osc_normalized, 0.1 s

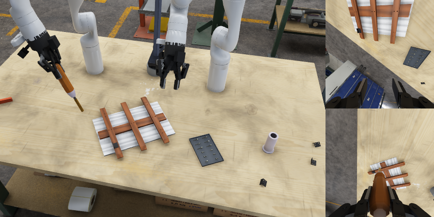R 497 -245 343, 7 34 -94, -97 -19 -14, 30. L 417 155 289, 60 0 -80, -50 78 -38, 51. Camera 1254 307 1014, -69 -15 -71, -21 98 0

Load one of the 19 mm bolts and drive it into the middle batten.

[-0.016, -0.131, -0.036, -0.066, -0.001, -0.116, 1.00, 0.000, 0.030, -0.027, -0.098, 0.023, 0.136, -0.19]
